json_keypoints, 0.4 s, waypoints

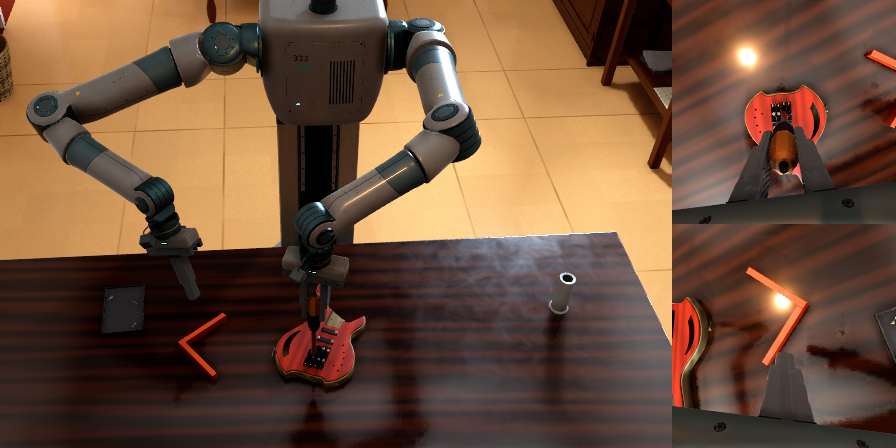R 505 -332 97, 29 26 -92, -41 -84 -37, 0. L 661 -57 192, 0 -1 -100, -33 -94 1, 27. Base. Camera 1805 -134 1547, -72 7 -69, 8 100 3
{"right": {"points": [470.2, -363.4, 207.4, 509.3, -323.9, 100.6, 501.1, -340.6, 93.3]}, "left": {"points": [660.4, -55.8, 311.7, 653.1, -79.3, 191.9, 668.9, -34.7, 191.6]}, "base": [0.0, 0.0, 0.000]}

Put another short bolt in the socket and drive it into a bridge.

{"right": {"points": [464.6, -399.0, 201.9, 497.8, -370.8, 89.6, 481.5, -381.7, 83.9]}, "left": {"points": [660.5, -55.6, 312.5, 657.7, -66.1, 192.5, 664.4, -47.3, 192.4]}, "base": [0.0, -0.1, 0.000]}
